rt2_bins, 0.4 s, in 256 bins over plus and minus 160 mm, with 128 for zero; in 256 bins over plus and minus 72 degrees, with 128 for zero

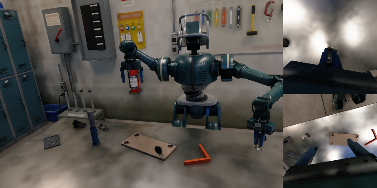R 385 -328 355, 0 0 -100, 0 100 0, 110. L 484 359 63, 1 0 -100, -51 -86 0, 14. Base. Camera 1499 170 677, -88 -35 -32, -34 93 -10

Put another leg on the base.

0 128 128 128 128 128 128 0 134 66 139 127 126 132 254 128 128 128
